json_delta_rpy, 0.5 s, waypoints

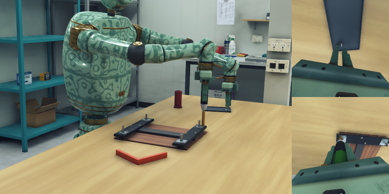R 627 -119 155, 0 0 -100, 34 -94 0, 30. L 615 332 38, 0 -1 -100, 5 100 -1, 13. Base. Camera 1163 -1779 502, -43 88 -20, 90 44 2

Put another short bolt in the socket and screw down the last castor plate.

{"right": {"position": {"x": 0.0, "y": 0.1, "z": 9.7}, "rotation": {"roll": 0.3, "pitch": -0.3, "yaw": -0.3}, "grip": 0.00}, "left": {"position": {"x": 0.9, "y": -0.2, "z": -0.1}, "rotation": {"roll": 0.1, "pitch": -0.1, "yaw": -0.1}}, "base": {"forward": -0.1, "left": -0.3, "turn_left": 0.0}}
